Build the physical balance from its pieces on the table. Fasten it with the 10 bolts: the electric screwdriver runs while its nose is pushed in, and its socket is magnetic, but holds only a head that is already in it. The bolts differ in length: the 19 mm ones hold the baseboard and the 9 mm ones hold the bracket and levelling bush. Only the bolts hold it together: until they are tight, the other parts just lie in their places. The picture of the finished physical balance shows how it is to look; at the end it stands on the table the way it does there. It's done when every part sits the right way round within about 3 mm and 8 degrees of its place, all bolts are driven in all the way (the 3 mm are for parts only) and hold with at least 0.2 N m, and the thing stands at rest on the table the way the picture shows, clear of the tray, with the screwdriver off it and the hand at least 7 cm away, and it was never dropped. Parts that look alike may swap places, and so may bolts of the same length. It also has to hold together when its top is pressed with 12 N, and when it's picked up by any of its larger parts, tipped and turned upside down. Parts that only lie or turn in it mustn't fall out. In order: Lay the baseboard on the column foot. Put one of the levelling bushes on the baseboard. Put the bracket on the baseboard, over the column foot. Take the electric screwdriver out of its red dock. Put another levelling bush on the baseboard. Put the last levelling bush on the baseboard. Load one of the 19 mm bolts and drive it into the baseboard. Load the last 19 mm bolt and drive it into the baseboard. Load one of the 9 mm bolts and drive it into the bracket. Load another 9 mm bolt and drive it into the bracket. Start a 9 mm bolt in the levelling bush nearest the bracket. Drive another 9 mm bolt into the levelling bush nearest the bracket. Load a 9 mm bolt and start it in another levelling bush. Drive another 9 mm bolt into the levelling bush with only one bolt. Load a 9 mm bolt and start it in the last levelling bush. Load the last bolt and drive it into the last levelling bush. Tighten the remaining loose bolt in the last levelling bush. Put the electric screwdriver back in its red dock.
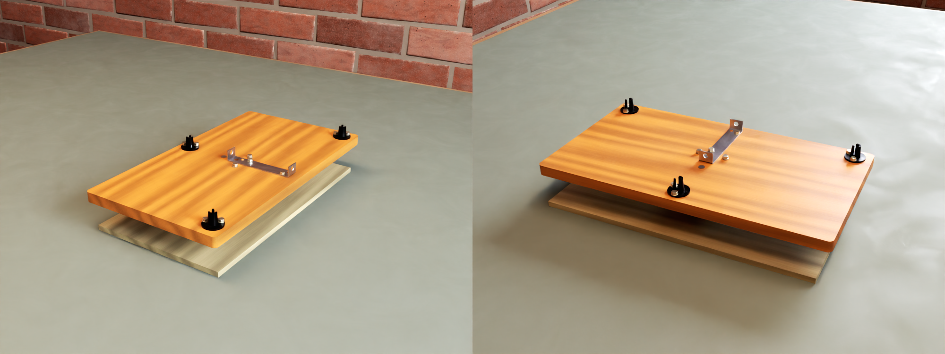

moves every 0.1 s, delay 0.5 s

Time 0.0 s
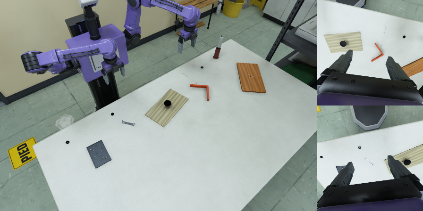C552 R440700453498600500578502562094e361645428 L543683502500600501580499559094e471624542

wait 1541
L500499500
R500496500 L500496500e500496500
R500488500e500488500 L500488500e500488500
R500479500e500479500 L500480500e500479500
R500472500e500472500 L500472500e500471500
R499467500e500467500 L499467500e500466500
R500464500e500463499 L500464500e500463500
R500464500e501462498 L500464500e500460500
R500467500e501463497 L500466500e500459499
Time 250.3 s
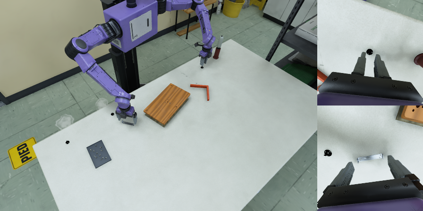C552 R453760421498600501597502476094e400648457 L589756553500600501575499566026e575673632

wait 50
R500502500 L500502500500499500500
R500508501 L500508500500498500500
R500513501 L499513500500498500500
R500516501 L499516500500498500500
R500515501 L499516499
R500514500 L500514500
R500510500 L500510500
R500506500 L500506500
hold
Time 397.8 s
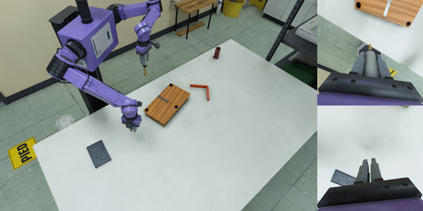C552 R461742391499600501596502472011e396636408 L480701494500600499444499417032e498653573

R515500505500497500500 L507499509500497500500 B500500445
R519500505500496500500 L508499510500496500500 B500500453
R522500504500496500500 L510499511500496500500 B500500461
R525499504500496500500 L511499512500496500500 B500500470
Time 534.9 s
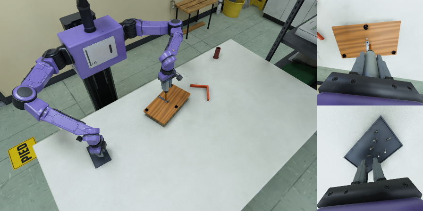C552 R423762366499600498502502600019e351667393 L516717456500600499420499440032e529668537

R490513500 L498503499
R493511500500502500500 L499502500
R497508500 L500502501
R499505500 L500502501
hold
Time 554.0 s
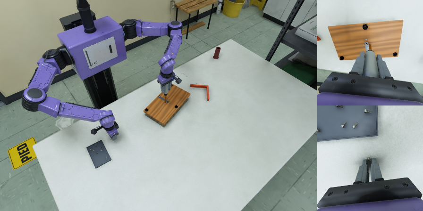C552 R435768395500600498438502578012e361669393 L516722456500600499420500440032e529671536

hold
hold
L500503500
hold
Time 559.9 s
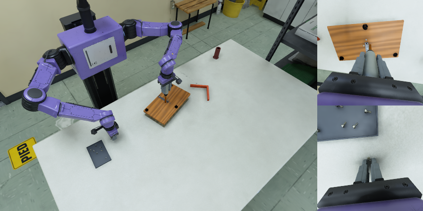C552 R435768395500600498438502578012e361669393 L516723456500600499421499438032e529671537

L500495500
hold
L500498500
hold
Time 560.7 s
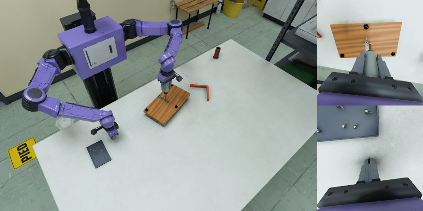C552 R435768395500600498438502578003e361669393 L516719456500600499423499437032e529668536

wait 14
R500500500 L499499499
R500492500 L494494497
R499483501500503501500 L487489495
R497479504497514506500 L473485490
R493481507493528512500e523479504 L459485486500501500500e496491476
R491485511492540519500 L450486482
R490488513493546522500 L447487480
R490489516496548524500e546483512 L447487478500501500500
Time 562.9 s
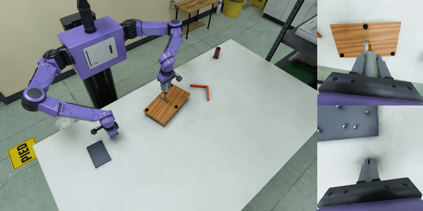C552 R435767394500600498438502578003e361669393 L515718455500600499423499437032e529668536

R490489518499549525500 L446486478
R490489520504549525500e534497510 L445485478e482487461
R492488521507549524500 L444484479499501501500
R494488523511549522500e516507504 L445485479499502501500
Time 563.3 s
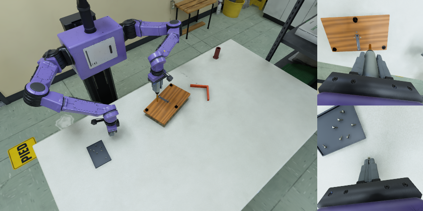C552 R432760397479598495476500597003e371660395 L498712449500600499422500437032e526663525

R496488524514549521500 L445486479
R498488525518549518500e493514494 L445486478500501500500
R500487524520549515500 L445485478500501500500e466486463
R504487522522549512500 L447487479
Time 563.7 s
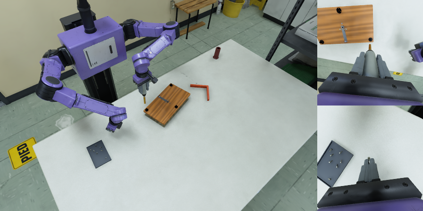C552 R427756403455588514529500596003e382657398 L481708442500600499422500438032e521658514

R508488521524549509500 L451488481499501500500
R512488519525550504500 L461490485
R514488517525550501500e442518490 L472492489
R517488514525550497500 L485495494
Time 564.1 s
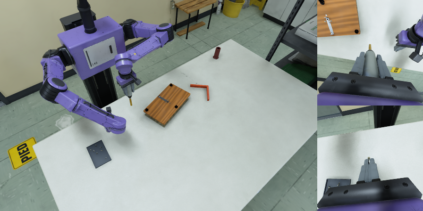C552 R425751415460568562584499555003e383661398 L458702433500600499420500439032e508651496

R519489511524549493500
R521490507522547490500
R520492504519544489500
R516494502514536489500
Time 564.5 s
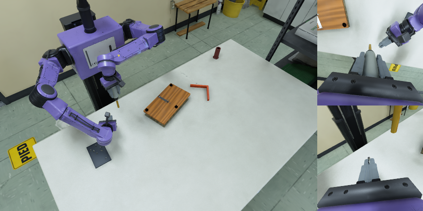C552 R430746423504542591600499496003e368666394 L443699427501600499420500440032e497648488

R511496501509526491500
R506498500505515495500
R503499500502507498500
hold
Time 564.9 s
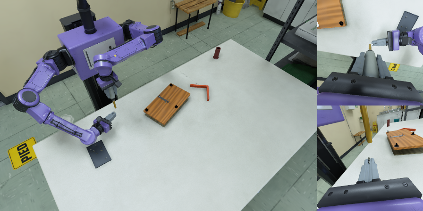C552 R439742427559514580581499441003e346674394 L442698427500600499420499440032e495648487

hold
hold
hold
hold
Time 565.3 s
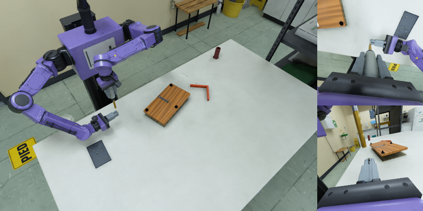C552 R442741427576502565565499424003e339679396 L441698427500600499420499440032e496648487

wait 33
L500501500
L500506499
L500513498
L501515497
L502514498
L501510499
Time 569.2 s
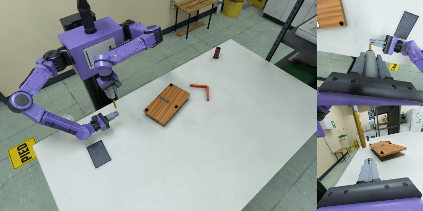C552 R442741427577502564564499423003e338679396 L442698426500600499420499440032e496648487

L501507500
L500505500e503507498
Re499501501 L500505500
L500506500
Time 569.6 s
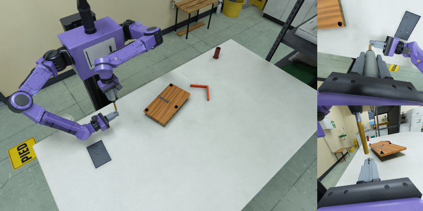C552 R442741427577502564564499423003e338679396 L442704425500600499420499440032e496651486

L500507500
R500498501
L501504501
hold
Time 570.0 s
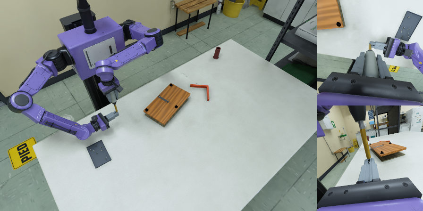C552 R442741427577502564564499423003e339679396 L442706425500600499420499440032e496652486

L502503501
hold
L501502501
hold
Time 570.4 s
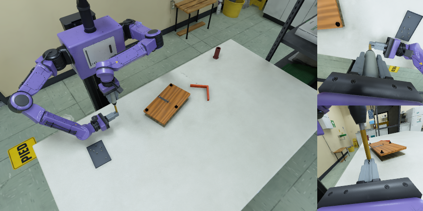C552 R442741427577503564564499423003e338680396 L442707425500600499420499440032e497654485

L500502501
hold
hold
hold
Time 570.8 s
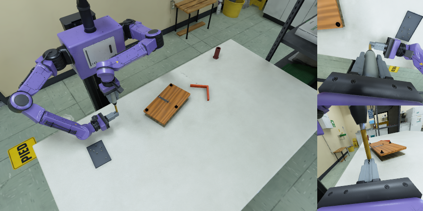C552 R442741427577503564564499423003e338680396 L442707425500600499420499440032e497654485

hold
L500501501
L500500501
L500499501
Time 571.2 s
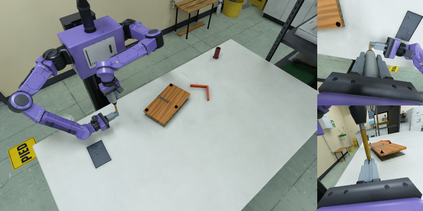C552 R442741427577503564564499423003e338680396 L442707425500600499420499440032e497653485

hold
L500500500
hold
hold
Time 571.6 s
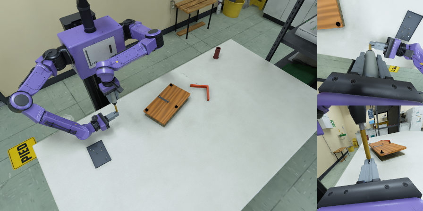C552 R442741427577503564564499423003e338680396 L442707425500600499420499440032e497653485

hold
hold
hold
hold
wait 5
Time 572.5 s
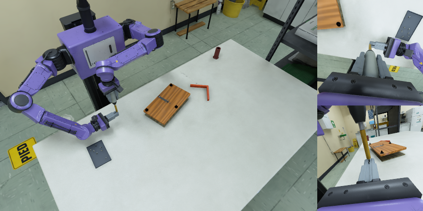C552 R442741427577503564564499423003e338680396 L442706425500600499420499440032e497653485

hold
L501498500
L501495501
L500491501
L499488502
L499485502
L499485503
L499489502
L500494502
hold
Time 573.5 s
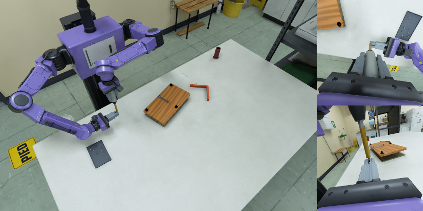C552 R442740427577502564564498423003e338680396 L442704426500600499420499440032e497652486

hold
R500500500 L500499500
hold
hold
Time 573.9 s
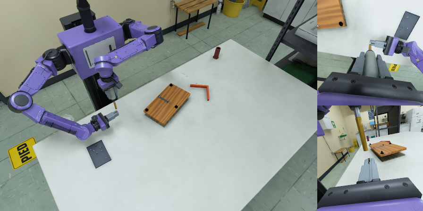C552 R442740427577502564564499423003e338680396 L442700426500600499420499440032e496649487

hold
hold
hold
hold
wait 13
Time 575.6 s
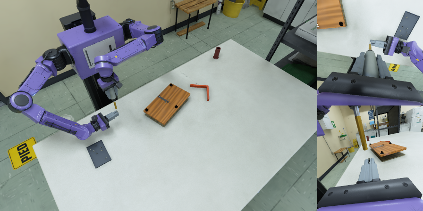C552 R442741427577502564564499423003e338680396 L442700426500600499420499440032e496649487

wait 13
L500500500
L501506499
L501513498e502511498
L501514499
L501511499
L501507500
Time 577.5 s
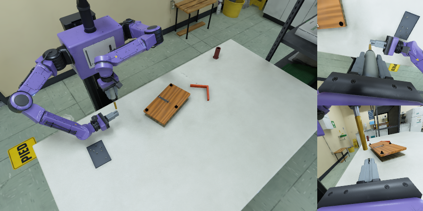C552 R442741427577502564564499423003e338680396 L442700426500600499420499440032e496649487

L500506500
L500506500
L501506500
L501506500
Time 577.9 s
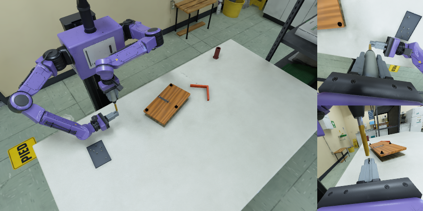C552 R442741427577502564564499423003e338680397 L443705426500600499420499440032e497652486

hold
hold
hold
hold
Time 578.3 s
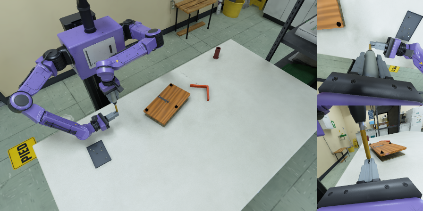C552 R442741427577503564564499423003e338680397 L443707426500600499420499440032e497653486

L500502501
hold
L499502501
hold
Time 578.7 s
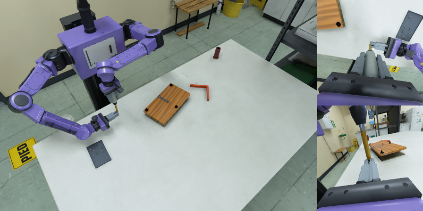C552 R442741427577503564564499423003e338680397 L443707426500600499420499440032e497653486

L499502500
hold
L500502500
L500501500
L500499500
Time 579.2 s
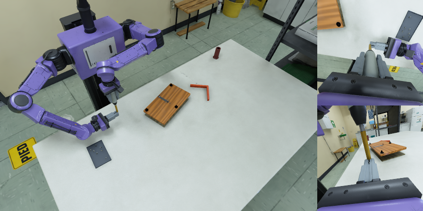C552 R442741427577503564564499423003e338680397 L443707426500600499420499440032e497653486

L500498501
L500498501
hold
hold
hold
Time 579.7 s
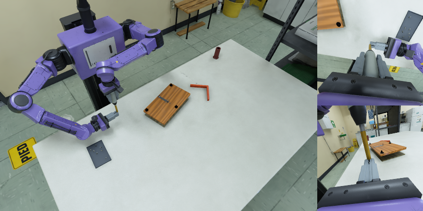C552 R442741427577503564564499423003e338680397 L443707426500600499420500440032e497653486

hold
hold
hold
hold
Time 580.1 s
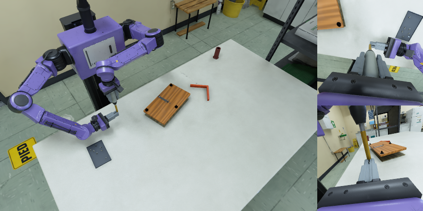C552 R442741427577502564564499423003e338680397 L443706426500600499420499440032e497653486

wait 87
R500500500500500500507
hold
hold
hold
hold
hold
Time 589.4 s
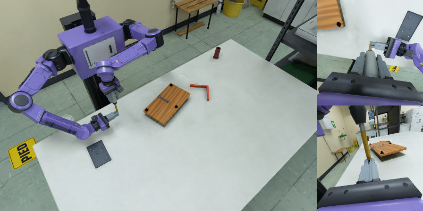C552 R442741427577502564564499423005e338680397 L443706426500600499420499440032e497653486

R499500500 L500498501
R493500495 L501492501
R486502490500499500504 L504486502
R480503487497489503500 L514488506
R478504488494477506500 L526496513e521503517
R480504490489464508500 L540503519
R481505492486456509500 L549506523
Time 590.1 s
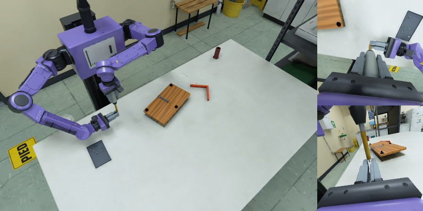C552 R442741427577502564564499423009e338680397 L443707426500600499420499440032e497653486

R481505492483451508500 L553506524
R479505491481449506500 L553507525e534512537
R479505488480448503500 L553509525
R480505486480448500500 L553511526
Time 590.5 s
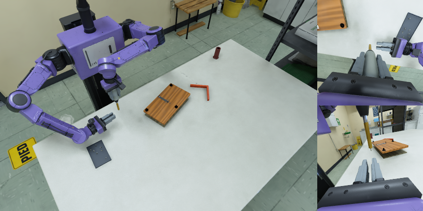C552 R434742422565508576576498435013e342677395 L448704429500600498420499440032e504652491

R481504483481449497500 L554510526
R482504482481449494500 L554508526e521514543
R483503480483449491500 L553507525
R485503479484448489500e517485506 L552507524
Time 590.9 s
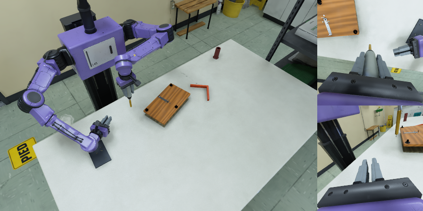C552 R427744419518527594598498481013e359672393 L465706436500600498420499440032e513655502

R487502477487448487500 L552507524e512513539
R489503477489448485500 L551508524
R491504477492449482500 L548510523
R494503478494449481500e470497493 L543509521
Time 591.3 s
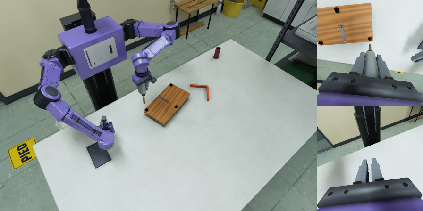C552 R418747411458552574586498550013e380666396 L487710446500600498420499440032e525661521

R495502479497449480500 L530512514
R496502481500449481500e452511492 L516514508
R497503482504449481500 L505512502
R499503484506450482500
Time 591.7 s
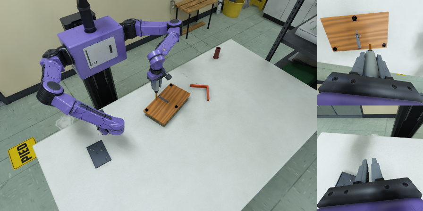C552 R413748403435568534546499589013e380662396 L504713454500600498420499440032e528665531

R500503486509450483500e441522503 L500500500
R500503489511450485500
R499504492513450488500
R499503493515450490500
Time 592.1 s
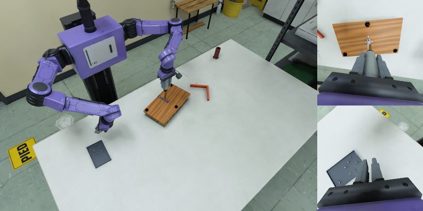C552 R412749394447584491483500599013e367663394 L516717460500600499420499440032e529668540

R498504495517450492500
R497505495518451495500
R495511492514460497500
R492519489510472499500
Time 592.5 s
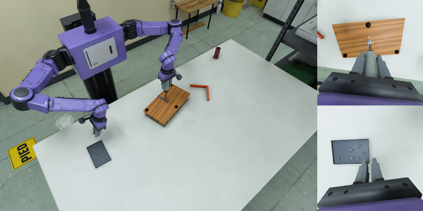C552 R414751389481595477423500564013e341672395 L516719460500600499420499440032e529670540

R493523490505486499500
R495523494502494500500
R498516498e501508500
hold
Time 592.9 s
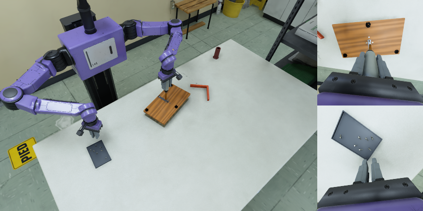C552 R413752388499600490401501514013e332674398 L516719460500600499420499440032e529670540

hold
R500499500
hold
hold
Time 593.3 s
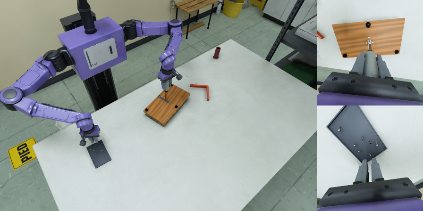C552 R411759386502600500401502489013e331676399 L516719460500600499420499440032e529670540

hold
hold
hold
hold
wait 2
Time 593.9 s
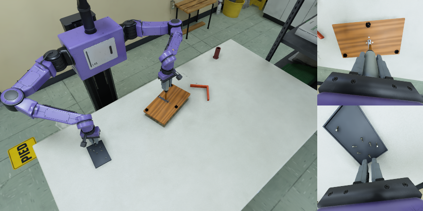C552 R411761386502600499401501489013e331678399 L516719460500600499420499440032e529670540

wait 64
R500502497 L499500500
R501507490500501500500 L499501500
R501511485 L498503500
R500513486500502500500 L499503499
R500512490 L499503499
R500509495
R500506498 L500501500
hold
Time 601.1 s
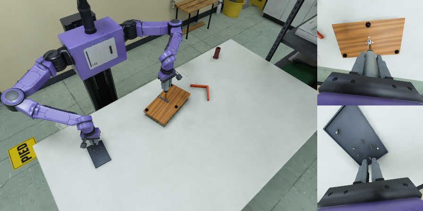C552 R411763383501600499401501490013e332678399 L516719460500600499420499440032e529670540

hold
hold
hold
hold
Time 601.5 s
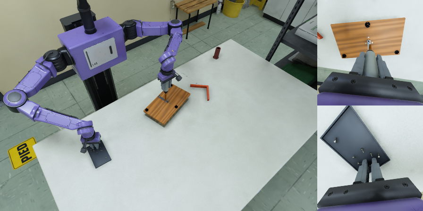C552 R411767380501600499400501491013e334679398 L516721459500600499420499440032e529670540

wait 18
R500500500500500500497
L499500500
hold
R499500500500500500497 L499501500
L500501500
L500502500
hold
